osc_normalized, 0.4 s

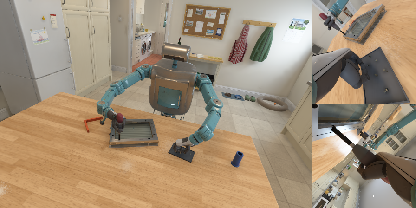R 769 -170 934, 90 43 -5, -43 90 0, 0, tips 36 62 103, 19 35 71, 5 34 70. L 657 180 775, 0 1 -100, -8 100 1, 0, tips 17 -39 106, 19 -51 108, 7 -44 70. Base. Camera 1406 153 1501, -86 -18 -48, -26 96 10

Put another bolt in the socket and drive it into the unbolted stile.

[0.001, -0.002, 0.071, 0.000, 0.000, 0.000, 1.00, 0.000, 0.000, 0.000, 0.000, 0.000, 0.000, 0.000, 0.000, 0.000, -0.006, -0.002, 0.063, -0.008, -0.014, -0.007, 1.00, 0.000, 0.000, 0.000, 0.000, 0.000, 0.000, 0.000, 0.000, 0.000, 0.000, 0.000, 0.000]
